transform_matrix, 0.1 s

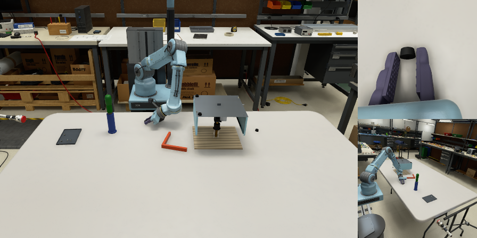R 472 40 15, -15 -81 -57, -98 18 0, 24. Base. Camera 1882 163 811, -87 4 -49, 4 100 1
matrix: -0.099 -0.984 -0.145 0.472 -0.560 0.176 -0.809 0.040 0.822 0.001 -0.569 0.015; gripper: 0.024
base: 0.000 0.000 0.000

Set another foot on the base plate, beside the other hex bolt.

matrix: -0.102 -0.984 -0.143 0.471 -0.567 0.176 -0.805 0.040 0.817 -0.001 -0.576 0.015
